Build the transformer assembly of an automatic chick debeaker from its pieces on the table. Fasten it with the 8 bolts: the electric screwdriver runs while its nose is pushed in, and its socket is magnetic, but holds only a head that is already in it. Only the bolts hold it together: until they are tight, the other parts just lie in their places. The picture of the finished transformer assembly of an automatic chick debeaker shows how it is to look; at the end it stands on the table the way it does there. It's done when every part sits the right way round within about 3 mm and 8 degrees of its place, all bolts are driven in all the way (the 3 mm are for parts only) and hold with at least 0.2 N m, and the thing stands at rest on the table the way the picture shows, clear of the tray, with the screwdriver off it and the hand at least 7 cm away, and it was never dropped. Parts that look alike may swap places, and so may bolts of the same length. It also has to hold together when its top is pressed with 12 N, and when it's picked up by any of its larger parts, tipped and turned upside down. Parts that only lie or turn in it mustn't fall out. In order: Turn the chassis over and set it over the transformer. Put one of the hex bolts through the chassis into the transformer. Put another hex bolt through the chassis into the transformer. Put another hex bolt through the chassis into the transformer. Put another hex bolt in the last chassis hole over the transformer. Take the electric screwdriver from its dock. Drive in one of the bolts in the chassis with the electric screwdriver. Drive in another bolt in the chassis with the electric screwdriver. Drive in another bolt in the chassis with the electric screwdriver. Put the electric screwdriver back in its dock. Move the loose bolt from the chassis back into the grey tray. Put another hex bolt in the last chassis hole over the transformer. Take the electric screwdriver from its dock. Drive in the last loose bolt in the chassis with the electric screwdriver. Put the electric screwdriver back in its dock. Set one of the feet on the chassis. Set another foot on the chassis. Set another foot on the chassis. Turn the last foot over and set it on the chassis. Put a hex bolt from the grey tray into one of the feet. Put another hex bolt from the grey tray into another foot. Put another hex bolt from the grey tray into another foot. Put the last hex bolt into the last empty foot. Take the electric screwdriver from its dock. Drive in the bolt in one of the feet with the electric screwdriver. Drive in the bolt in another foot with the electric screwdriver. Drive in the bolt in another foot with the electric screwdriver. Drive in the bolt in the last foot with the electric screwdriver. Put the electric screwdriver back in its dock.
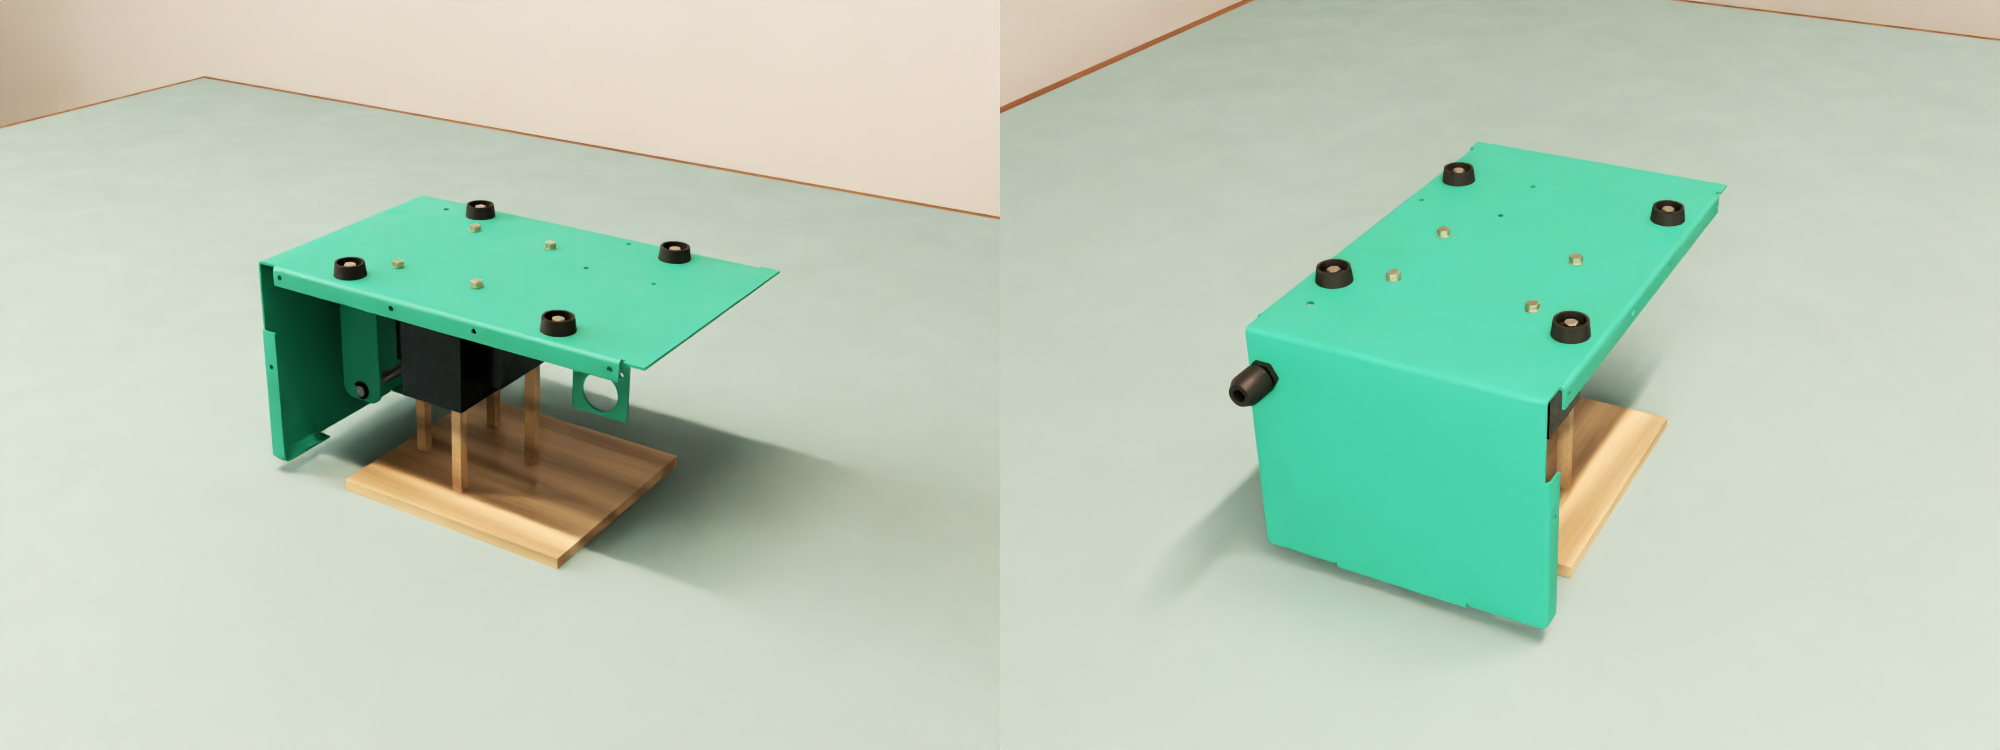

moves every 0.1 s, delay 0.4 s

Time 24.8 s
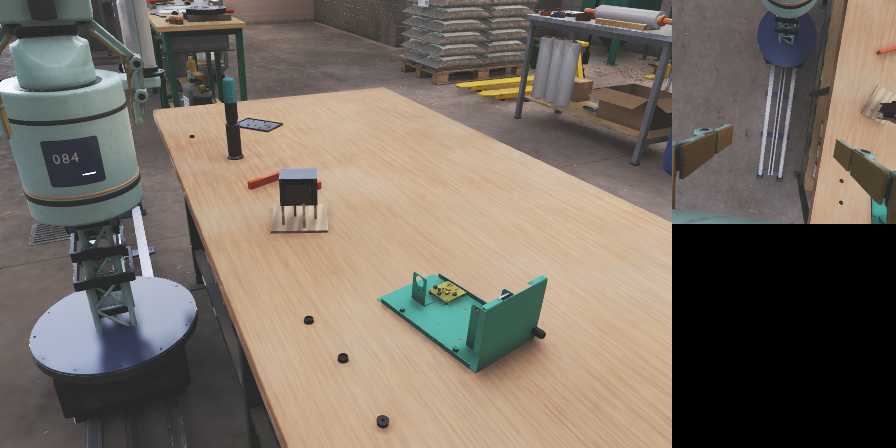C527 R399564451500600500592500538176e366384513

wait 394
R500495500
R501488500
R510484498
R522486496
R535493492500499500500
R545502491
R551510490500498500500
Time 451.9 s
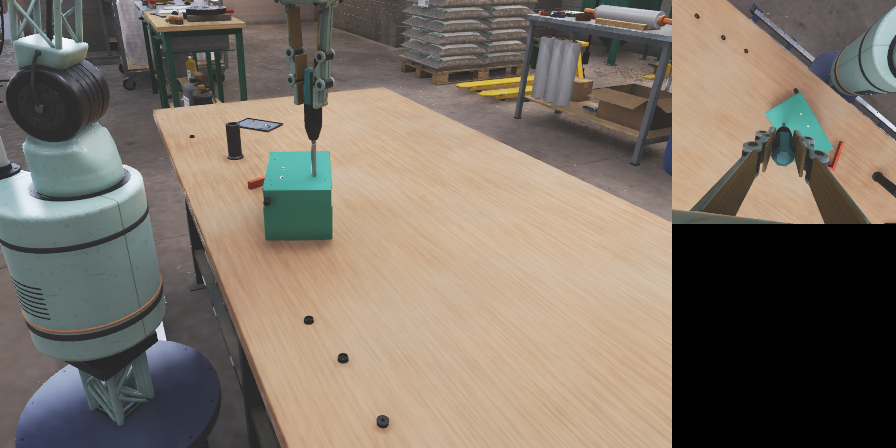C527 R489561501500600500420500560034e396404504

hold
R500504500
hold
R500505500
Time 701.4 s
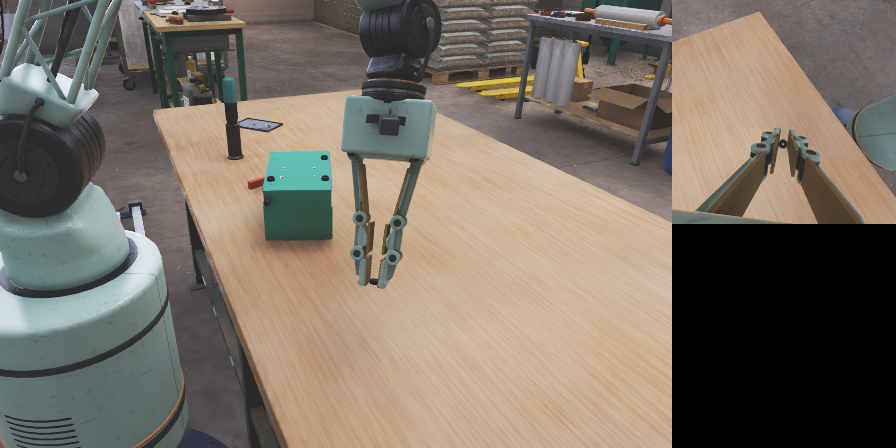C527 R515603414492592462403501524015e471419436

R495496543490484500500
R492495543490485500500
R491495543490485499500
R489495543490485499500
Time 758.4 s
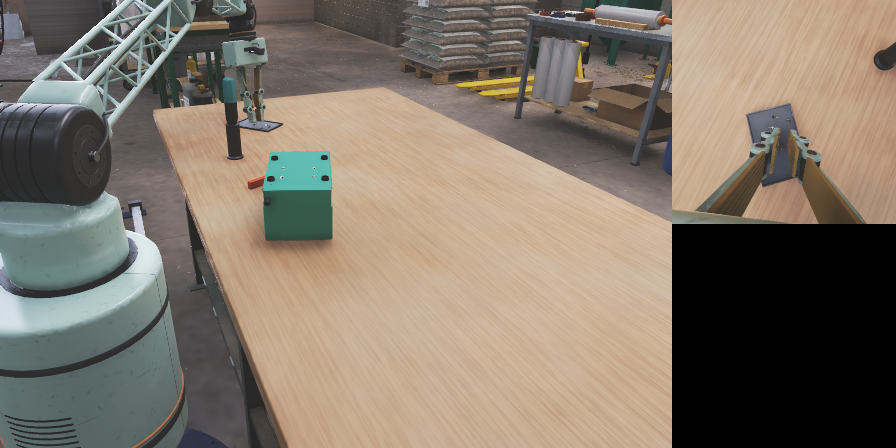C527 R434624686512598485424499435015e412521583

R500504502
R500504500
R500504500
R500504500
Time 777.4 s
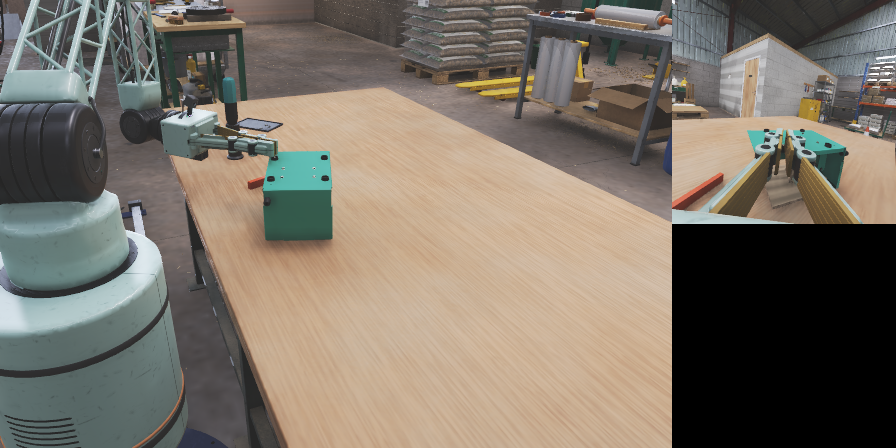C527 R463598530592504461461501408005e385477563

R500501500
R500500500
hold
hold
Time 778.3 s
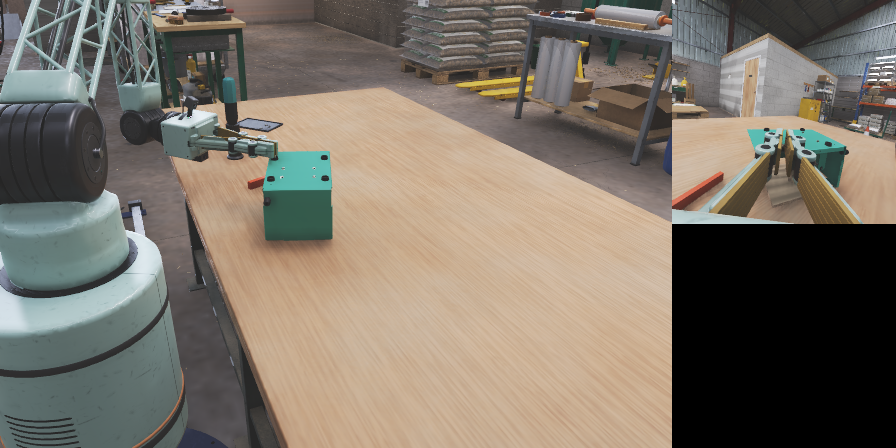C527 R463599530592504461461501408005e385477563

hold
hold
hold
hold
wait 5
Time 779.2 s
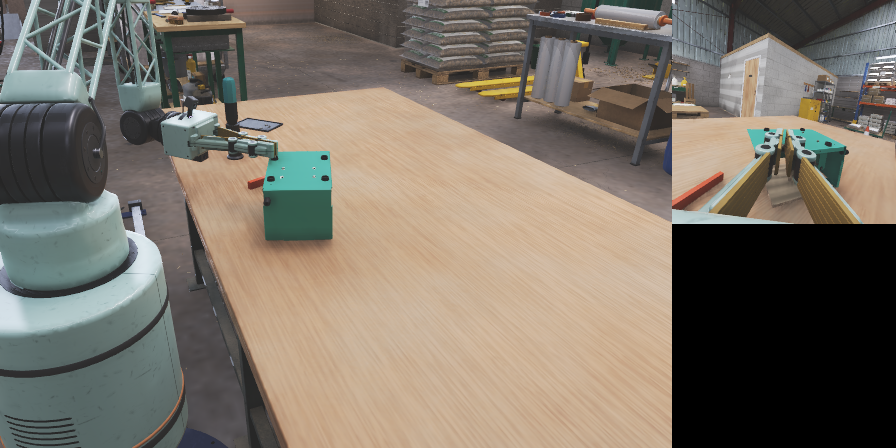C527 R463599530592504461461501408005e385477563

hold
hold
R500500500500500500505
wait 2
R500500500500500500497
hold
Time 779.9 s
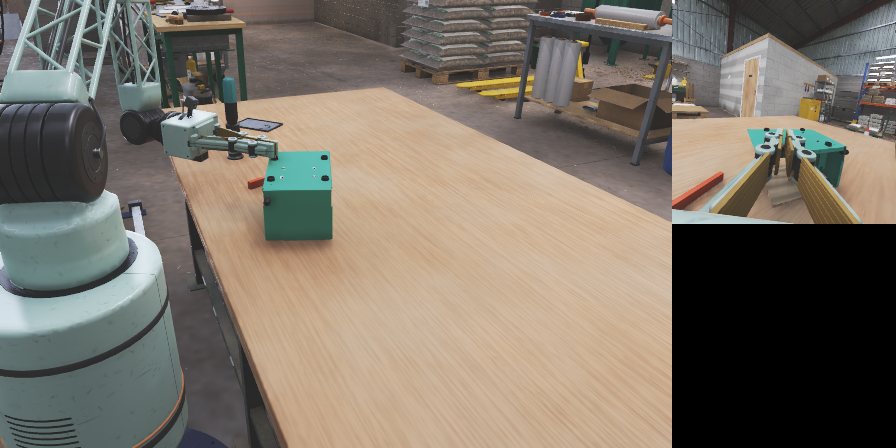C527 R463599530592504461461501408005e385477563

hold
R500500500500500500506
hold
hold
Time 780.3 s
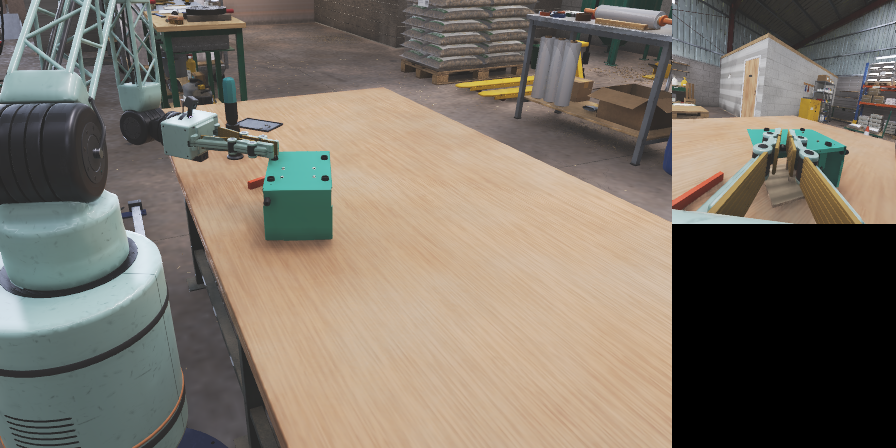C527 R463599530592504461461501408009e385477563

hold
hold
hold
hold
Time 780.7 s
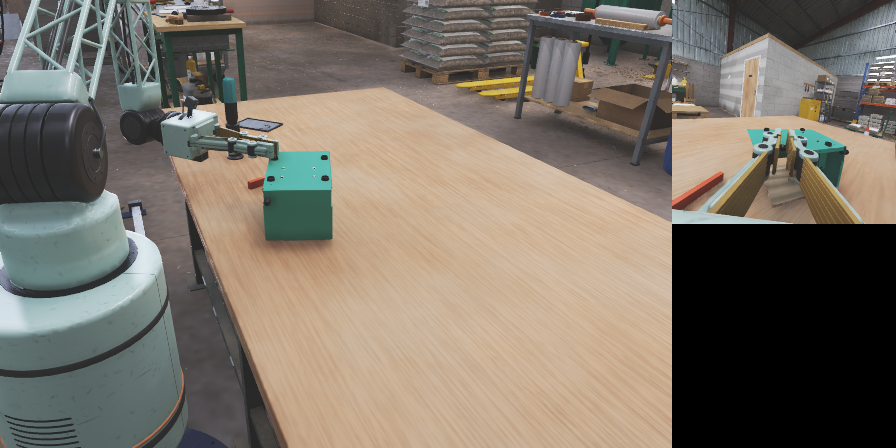C527 R463599530592504461461501408012e385477563

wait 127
R500498500
R500492500
R500484503
R499476509501499502500
R498473519502499504500
R496474532503497508500
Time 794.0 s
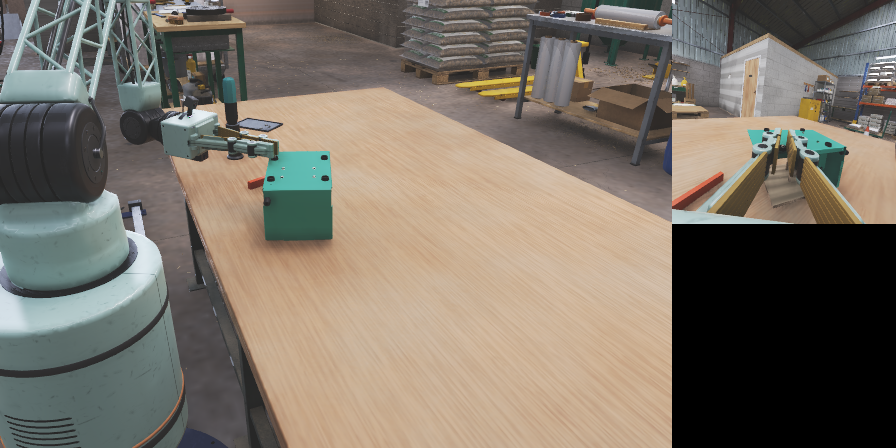C527 R463598530592504461461500408012e385477563

R496480544504495511500
R494485550505494513500
R495492554505492514505
R494496555505491515500
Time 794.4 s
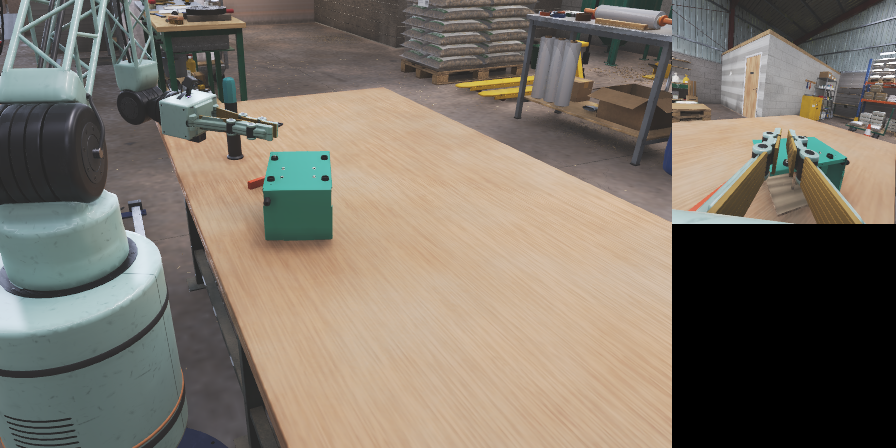C527 R462588535592509462462501407012e385466555

R494498554505491515500
R494500555505490516497
R495503555505490516500
R495504555504490516500
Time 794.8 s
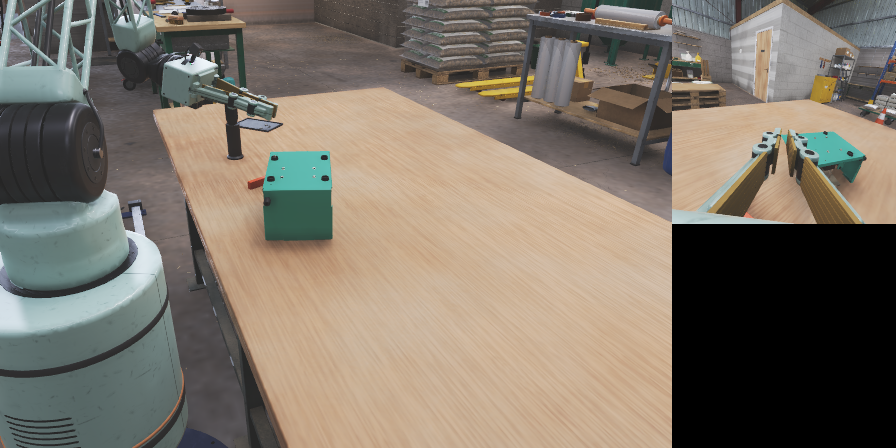C527 R460583556591529470469500405015e387449541

R494505555504490516503
R493505555504490517500
R494506555504490517503
R494506555503491517500
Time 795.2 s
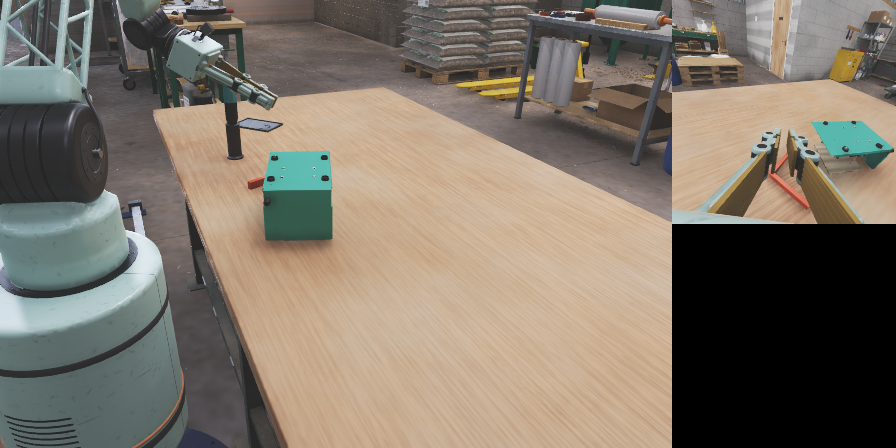C527 R457583579585550481479499402014e390441533

R494507555503491518500
R494507555503491518500
R495508555503490517500
R494509555502490514505
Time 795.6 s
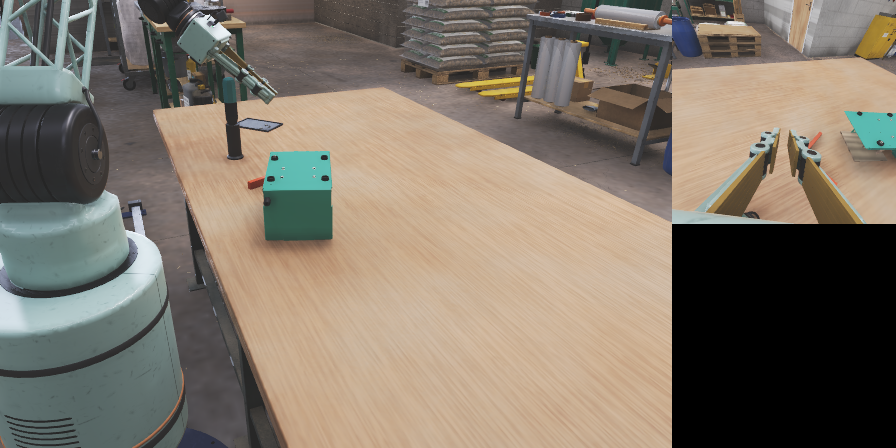C527 R454585604571570492491498400017e396439531

R495511554502491510500
R494512554502491506497
R495514554503491503500
R494515554503491501500
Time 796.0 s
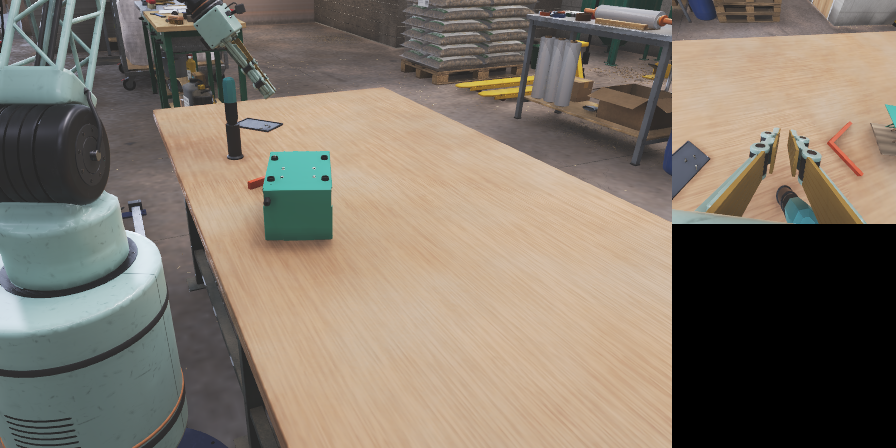C527 R452588627554584499502497400022e402443535

R494518552503491500500
R495522552502491499500
R496525550502492499500
R496529548502492499500
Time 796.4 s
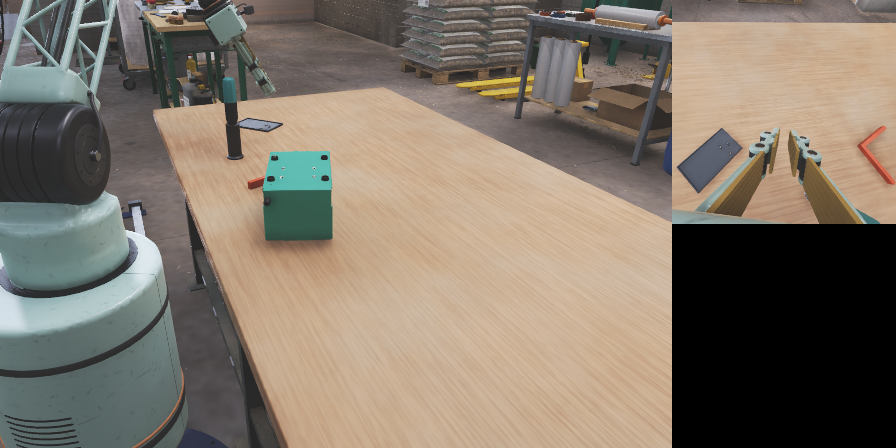C527 R449592649549587504513498401019e403454546

R496533543503492500500
R496539537503493500500
R497542528503495499500
R498540518503496499500
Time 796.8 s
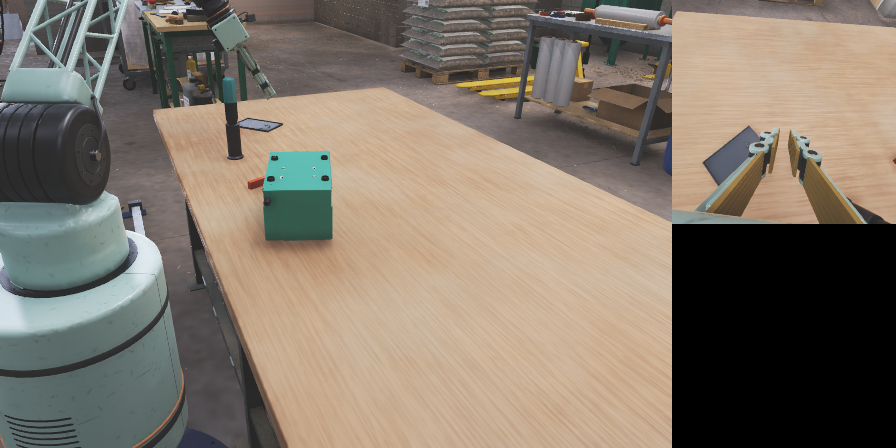C527 R447599667548587508522497403019e403466556

R499533509
R500524503
R500518500
R500509499
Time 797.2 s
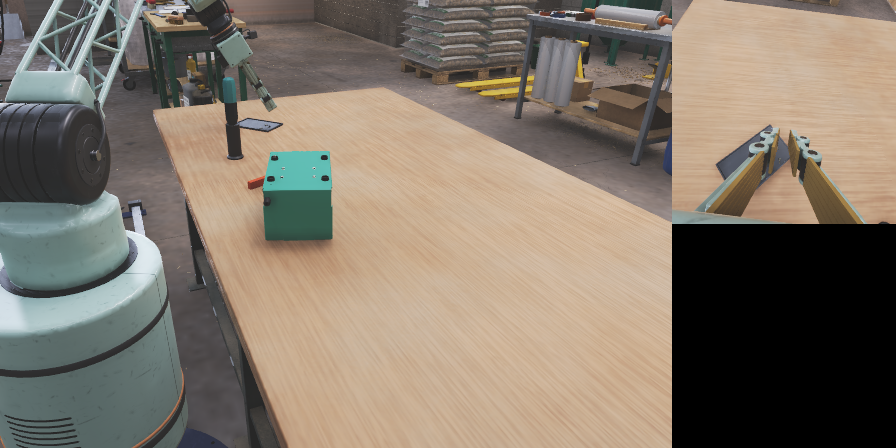C527 R446614681548587512529497404019e402482567

hold
hold
hold
hold
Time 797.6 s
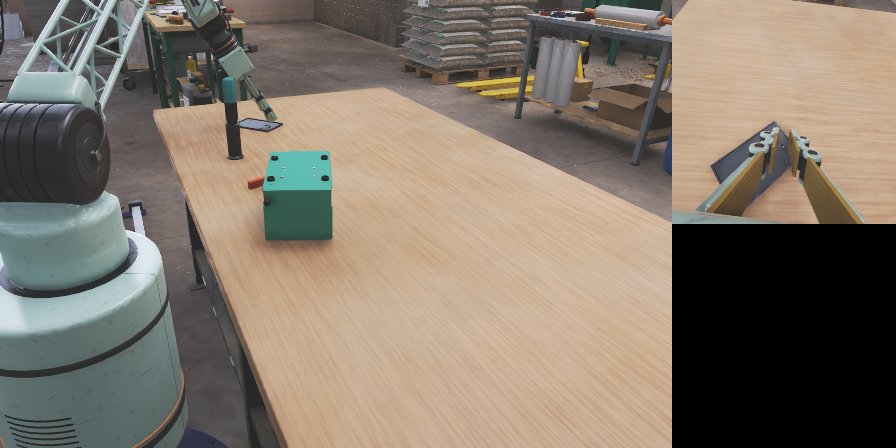C527 R446623683548587514531499405019e402488570

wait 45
R500501500500500500497
R500502500500501500500
R500503500501503500494
R500503499501503500500
R500503499501503500500
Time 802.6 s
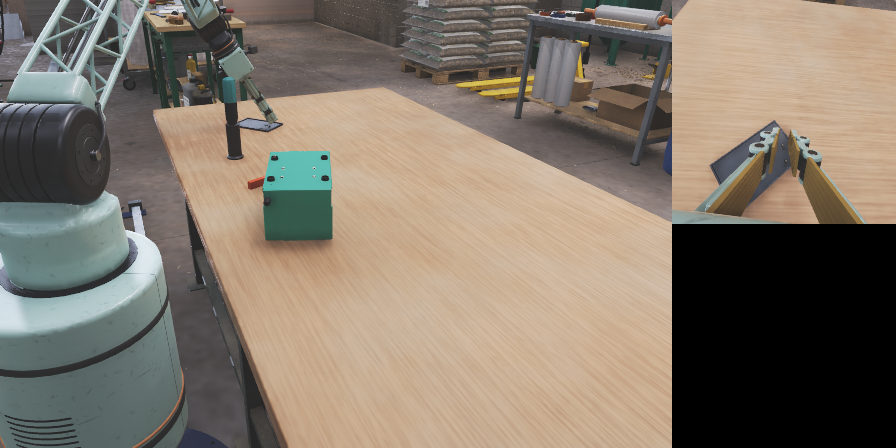C527 R446623682548587515531500405019e402487570

R500504500
R500505500
R500505500
R500504500
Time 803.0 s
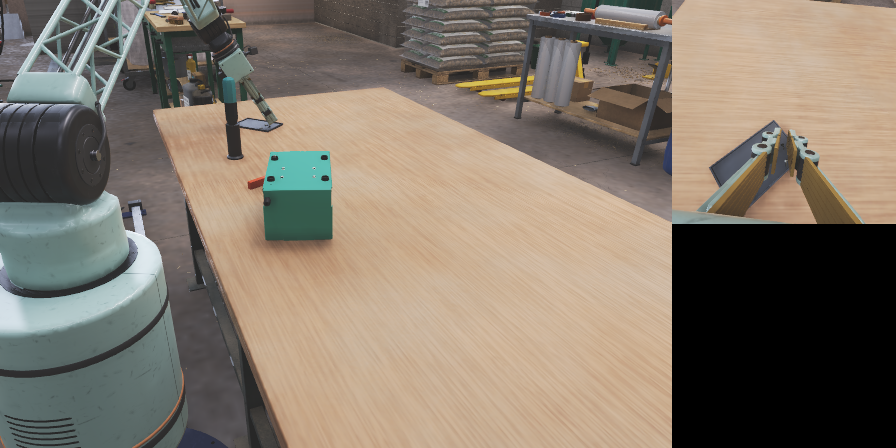C527 R446624682548587514528500404013e402489570

R500503500
R500502500
R500502500
R500503500
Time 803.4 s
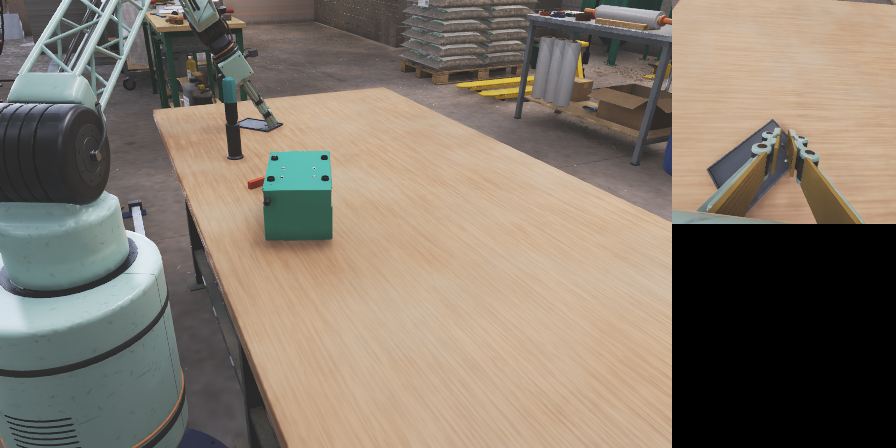C527 R446626682548586514526501404013e402490571

R500500500
hold
hold
hold
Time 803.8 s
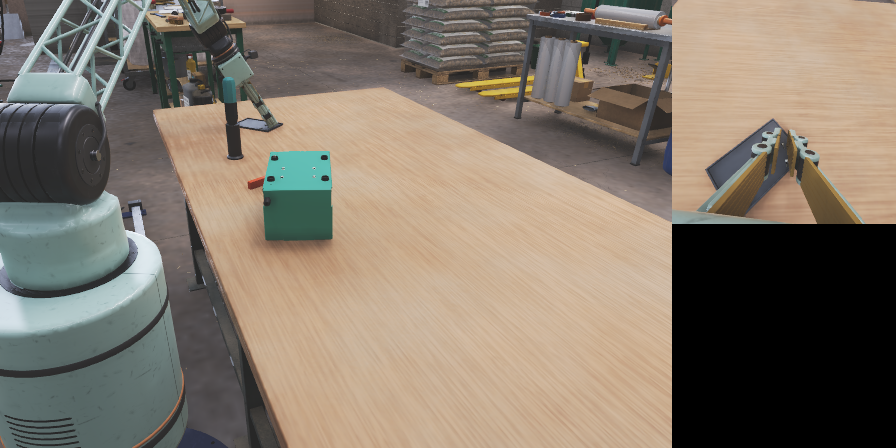C527 R446627682548586514527501404013e402490571

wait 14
R499500500
R499500500501500500500
hold
hold
hold
hold
hold
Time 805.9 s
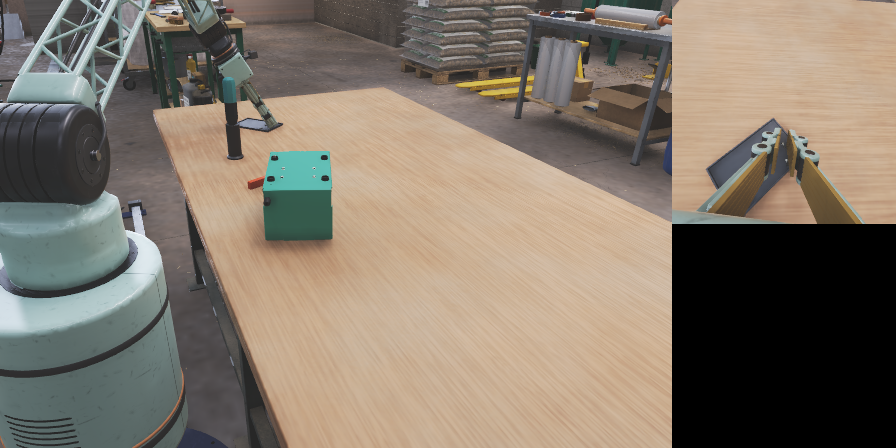C527 R445627682548586515526502404013e402490571

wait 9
R500500500500500500494
hold
hold
hold
hold
hold
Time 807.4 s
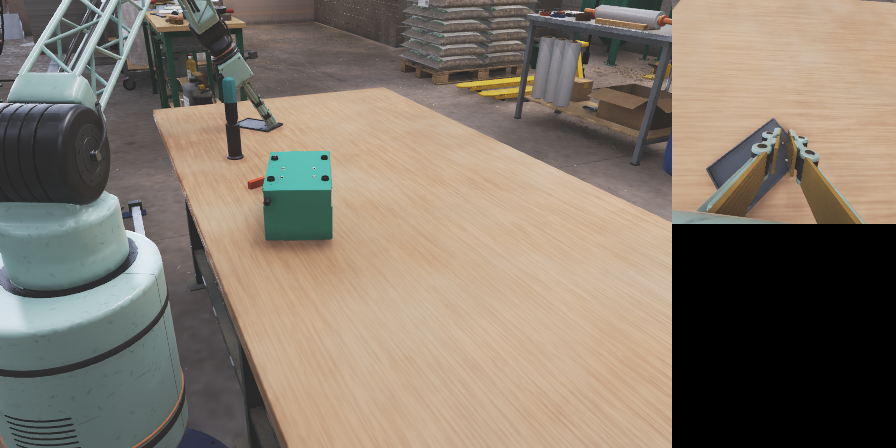C527 R445627682548586515527502404011e402490571

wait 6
R499497501
R498492503
R494490507
R489493512
R486498515
R488500515
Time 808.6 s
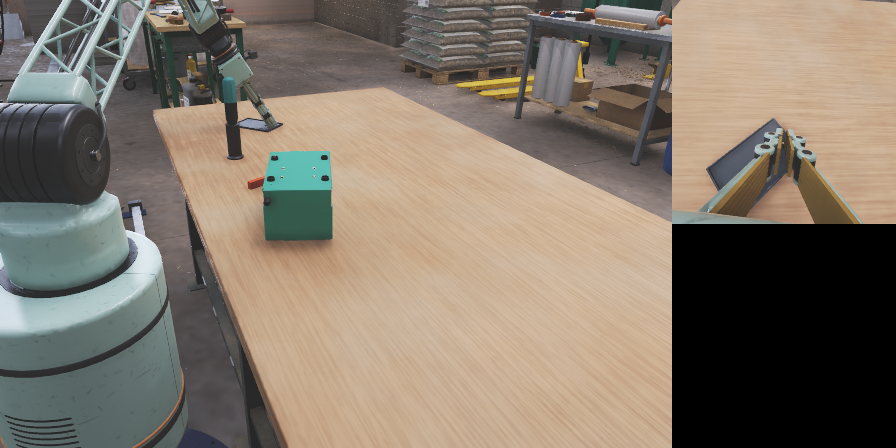C527 R445626683548586515527502404006e402489571

R491501512
R493504509
R495505506
R497506503
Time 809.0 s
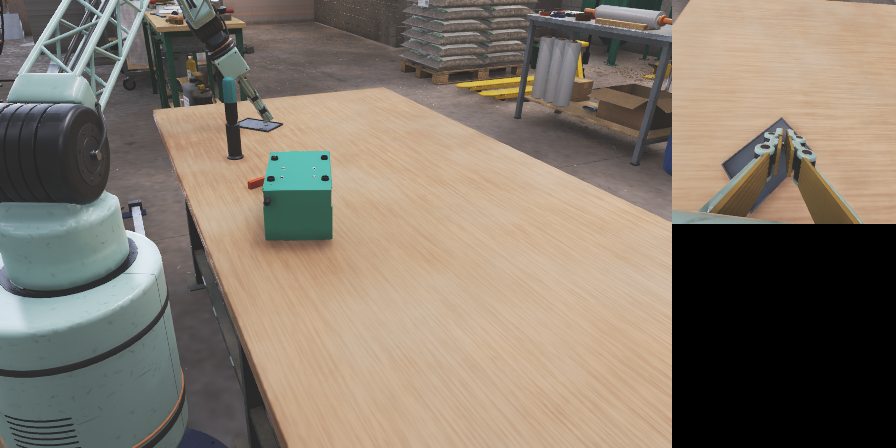C527 R441624687548587514526501404006e399492572

R499505501
R500504500
R500501500
hold
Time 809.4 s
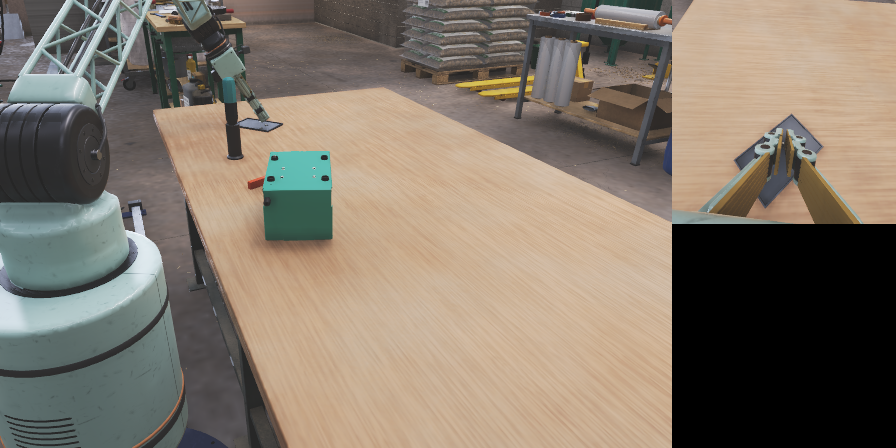C527 R438625691548587514526501404006e397497575

hold
hold
R500501500
hold
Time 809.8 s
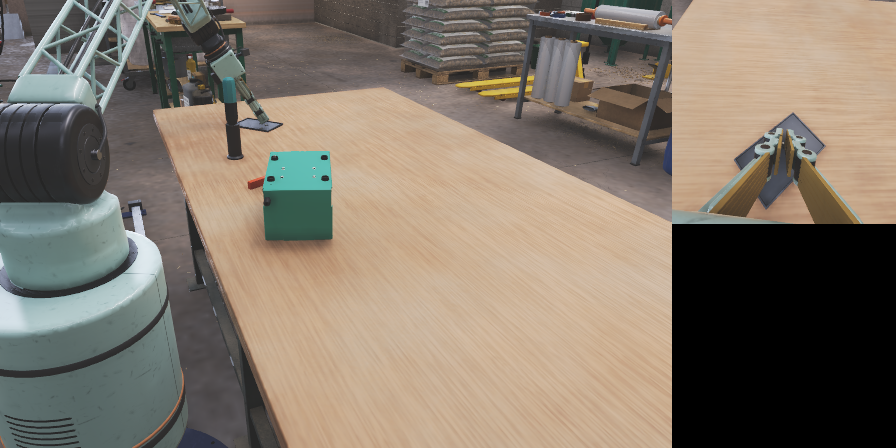C527 R438626691548586515526501404006e397497575

R500502500
R500502500
R500502500
R500502500
R500500500
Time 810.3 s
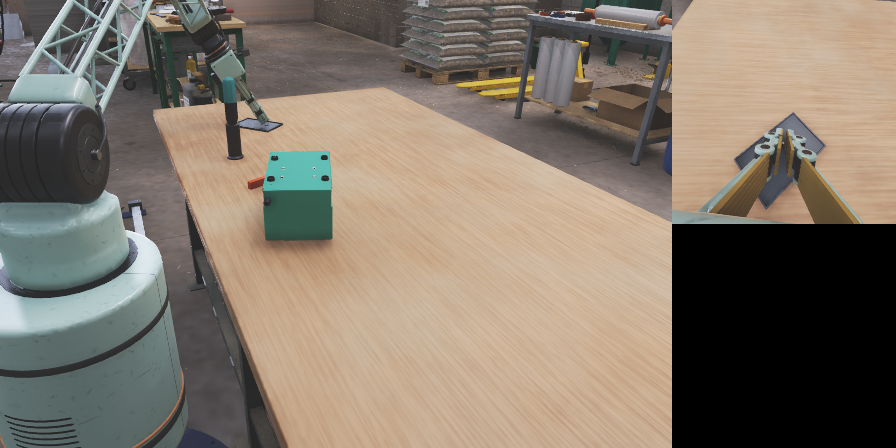C527 R438627691548586515527502404006e397497575

hold
hold
hold
hold
R500500500500500500507
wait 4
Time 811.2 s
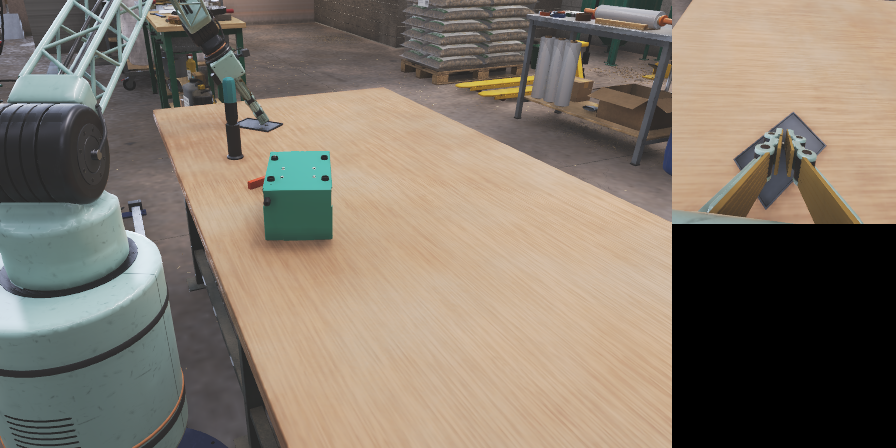C527 R438627691548586515527502404006e397498575

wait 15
R500496500
R500490501
R500489501499497503500
R501493501497492507504
R502497501496489510500
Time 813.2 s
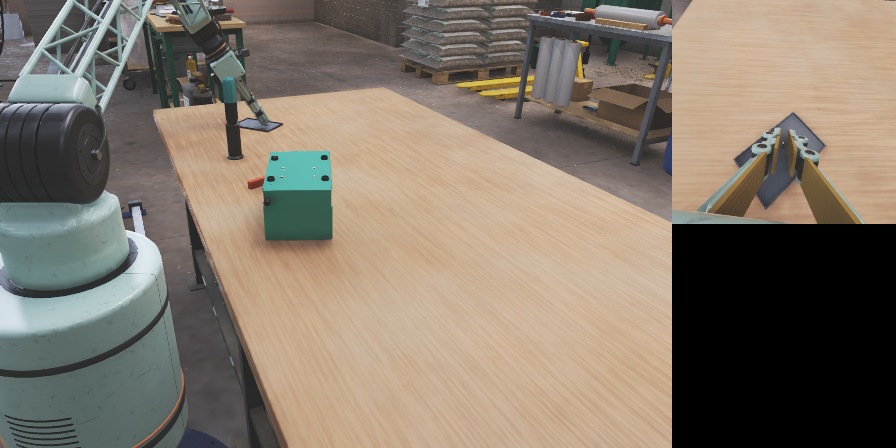C527 R438627691548586515527502404013e397497575

R501497501495487512500
R500498501495486512497
R502498501494486512500
R502498501494486512500
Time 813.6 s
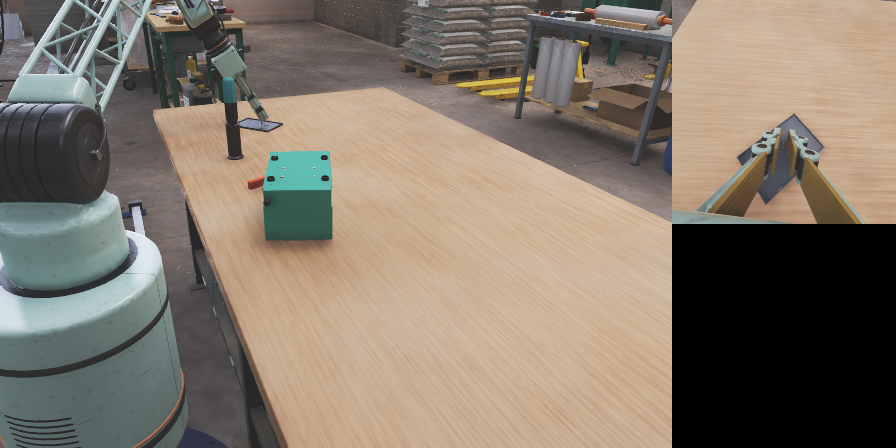C527 R438624691542589516533501406014e401494573

R502498502493486512500
R502499502495485509500
R502500503497483505500
R502499502499484502504
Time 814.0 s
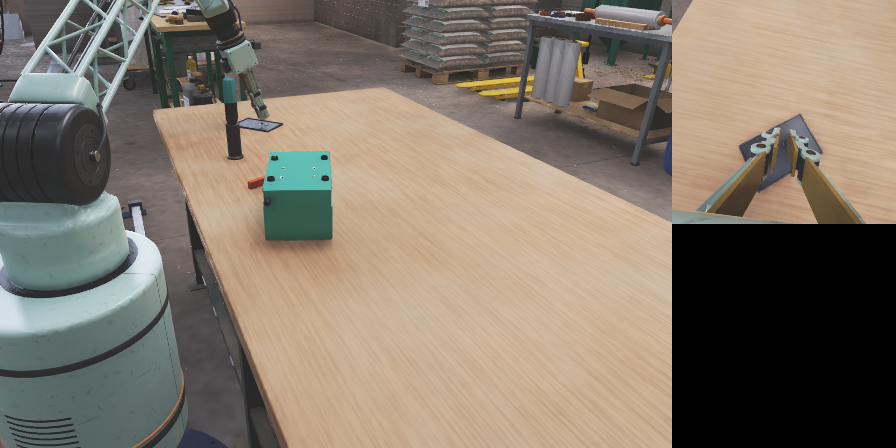C527 R438623692528595515549500413015e407492572

R502499503500485501500
R501504502500490500500
R501508501500495500500
R500508501
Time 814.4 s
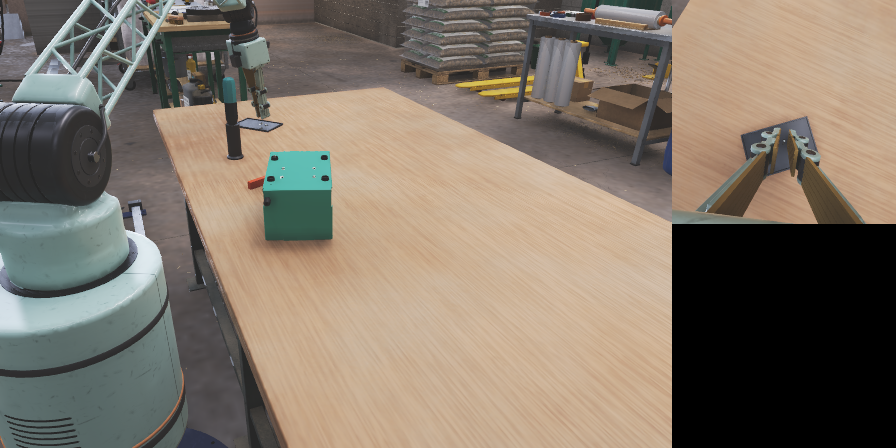C527 R439622693514598513569500427015e415495573

hold
R500500500500500500497
hold
hold
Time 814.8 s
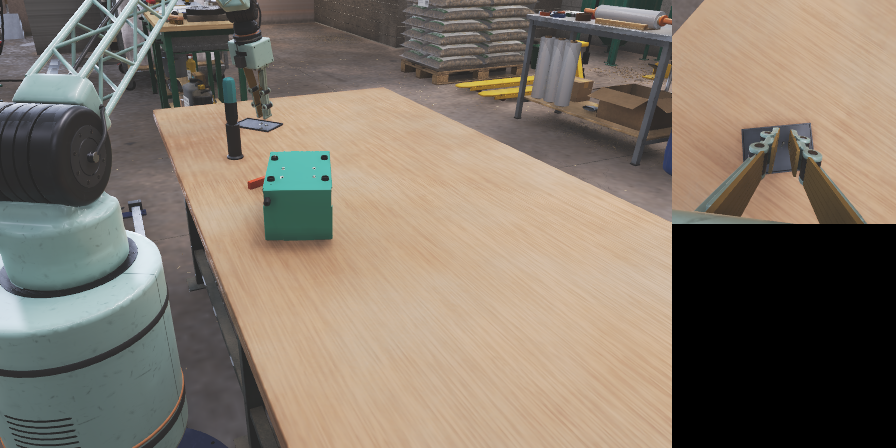C527 R439623693512598514577500436019e416496573

hold
hold
hold
hold
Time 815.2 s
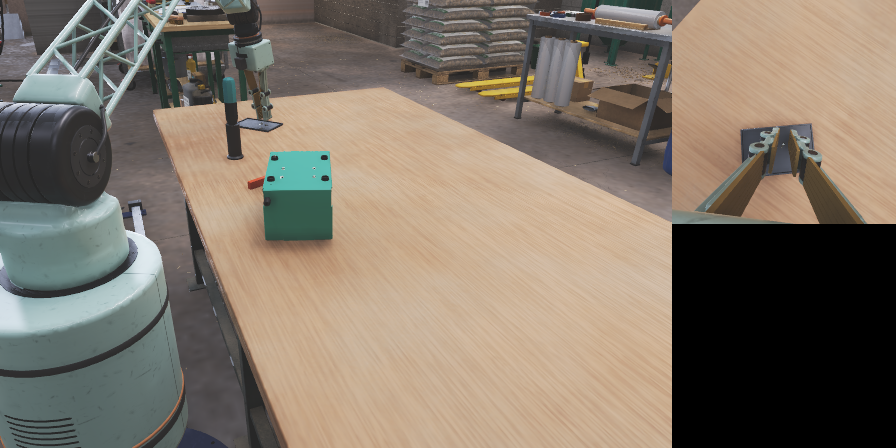C527 R439624694512598514577500436018e416497573

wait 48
R500496500500501500500
R500490499
R500488499500505501500
R500492499501511503500
R500497499501515503500
R500498498500517503500
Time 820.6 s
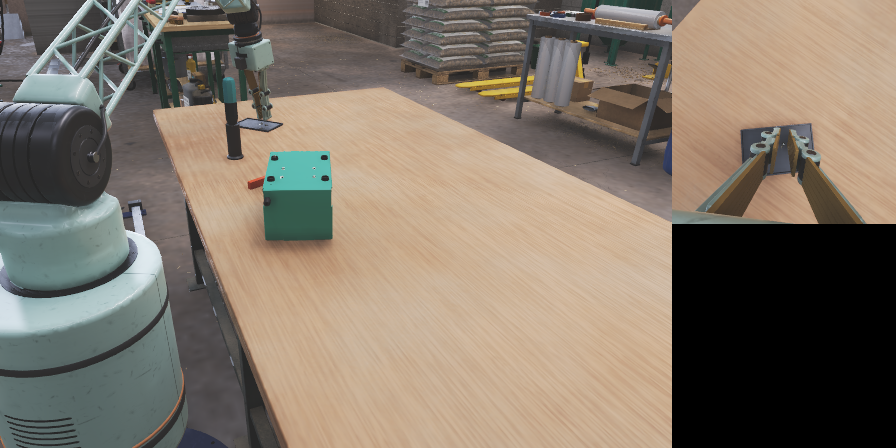C527 R439623693512598514577500436016e416496573

R500498499500518504500
R501500499500519504500
R501499498500519504500
R499500498500519503500
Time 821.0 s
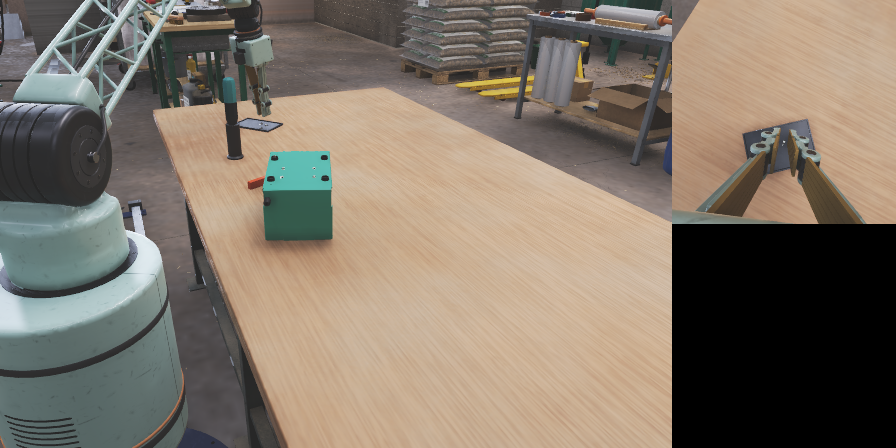C527 R439620693511599513565503424016e416495572

R500499498500519503500
R500499499500518503500
R501500498500518503500
R500500498499518503500
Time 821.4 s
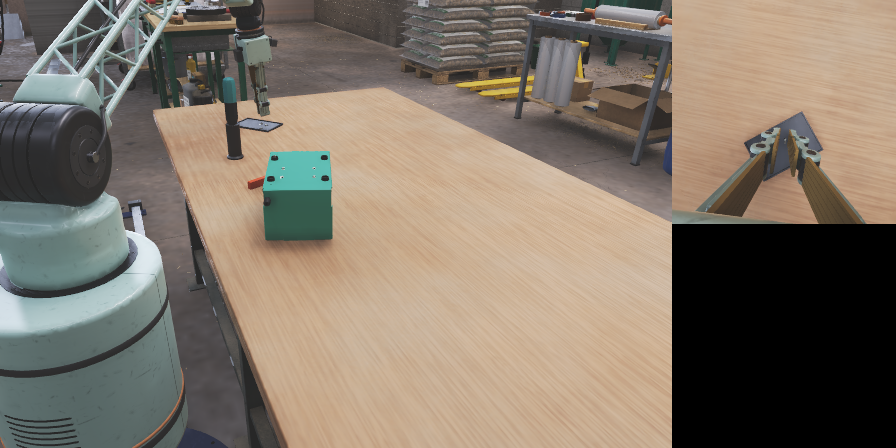C527 R439620692508599510542506409016e417497573

R500500498499519503500
R500500498499519503500
R499500498500519503500
R499500498499518503500
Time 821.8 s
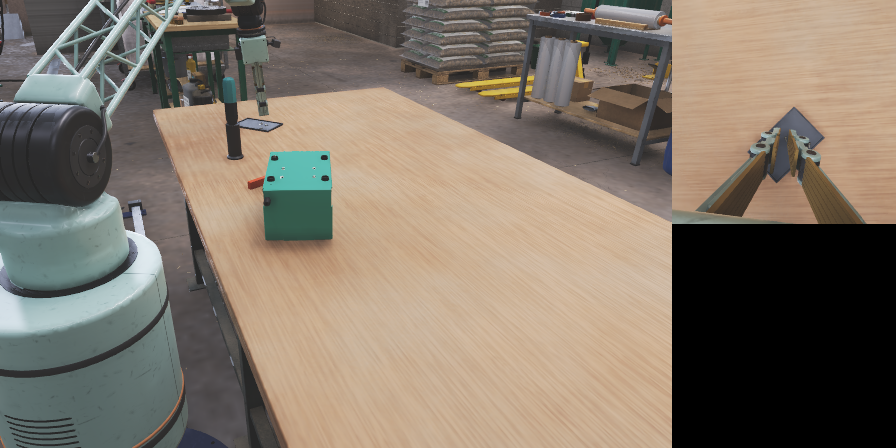C527 R439619691507599508516507402016e418498573

R500500498499518502500
R501500499499519502500
R500499498499519502500
R500500498499519503500
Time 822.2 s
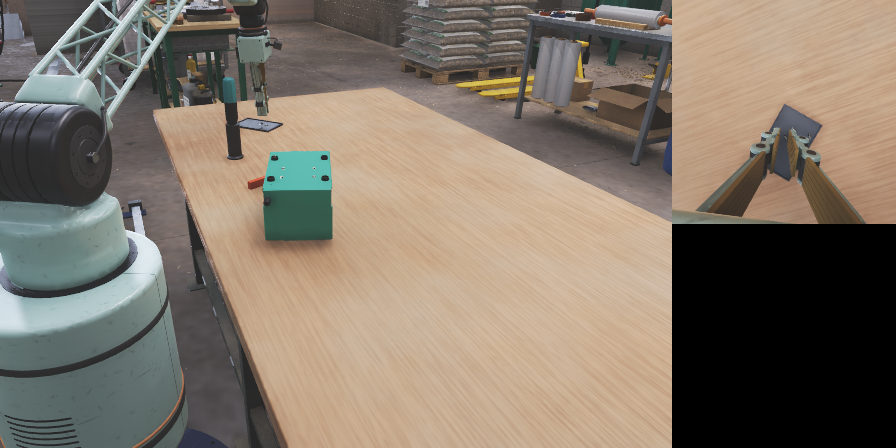C527 R439619691505600506488507401016e419500574

R499501498499518502500
R500500498499518502500
R499500498499518502500
R501500498498519502500
